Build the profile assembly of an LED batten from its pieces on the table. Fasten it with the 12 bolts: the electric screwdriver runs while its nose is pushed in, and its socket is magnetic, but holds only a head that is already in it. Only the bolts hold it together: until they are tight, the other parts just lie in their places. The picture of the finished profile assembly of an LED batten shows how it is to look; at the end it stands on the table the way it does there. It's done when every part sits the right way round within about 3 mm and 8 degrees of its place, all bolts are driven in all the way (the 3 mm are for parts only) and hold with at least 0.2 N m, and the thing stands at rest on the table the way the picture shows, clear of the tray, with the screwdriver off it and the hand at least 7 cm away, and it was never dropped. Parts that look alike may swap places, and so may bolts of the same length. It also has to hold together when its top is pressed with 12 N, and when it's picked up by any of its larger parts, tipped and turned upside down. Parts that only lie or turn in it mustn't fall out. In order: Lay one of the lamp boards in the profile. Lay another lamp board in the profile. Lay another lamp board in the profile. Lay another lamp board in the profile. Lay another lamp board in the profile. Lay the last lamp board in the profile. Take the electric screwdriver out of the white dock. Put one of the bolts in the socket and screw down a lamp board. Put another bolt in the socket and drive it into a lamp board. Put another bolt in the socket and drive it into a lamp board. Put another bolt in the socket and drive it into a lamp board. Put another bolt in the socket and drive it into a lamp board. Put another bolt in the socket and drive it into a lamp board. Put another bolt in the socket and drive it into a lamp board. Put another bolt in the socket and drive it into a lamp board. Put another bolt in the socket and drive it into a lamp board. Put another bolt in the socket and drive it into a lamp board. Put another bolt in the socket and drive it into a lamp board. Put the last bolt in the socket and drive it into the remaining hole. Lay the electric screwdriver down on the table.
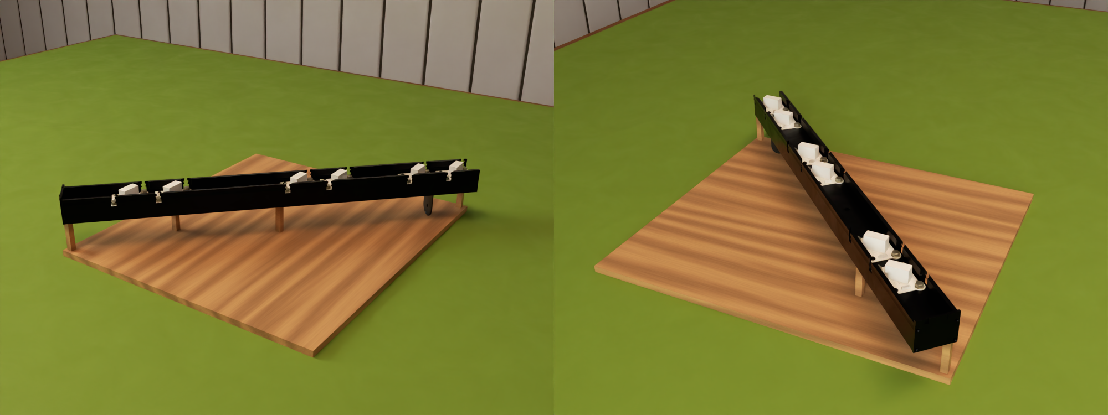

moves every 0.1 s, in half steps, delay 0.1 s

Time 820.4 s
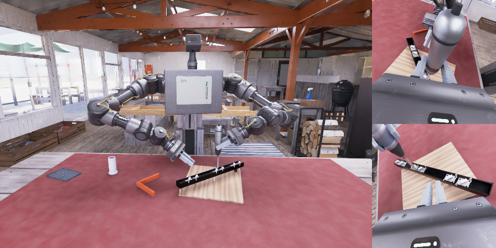C514 R502609481577561481463518409010e387544499 L535589489412548498498500600036e640563534

R383510493524518511500e431452546
R383510493524518511500
R384510494522518512500
R386512496522518512500
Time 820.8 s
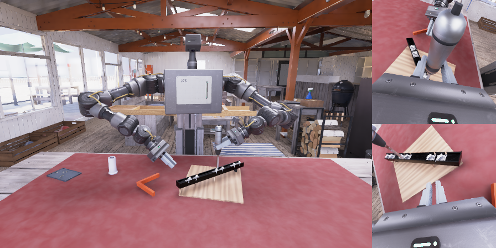C514 R475611479569571483449530419010e373535509 L535589489412548498498500600036e640562534

R386508493521518514500
R383508493521518514500
R384508494521520514500
R386510496521520514497e468468545
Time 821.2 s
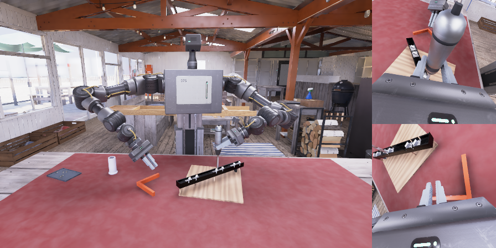C514 R455613478561578485438535430010e364529520 L535589489412548498498500600036e640562534

R386508496521520514509
R384508500518522514500
R385510507518522514500
R386508511518522514497
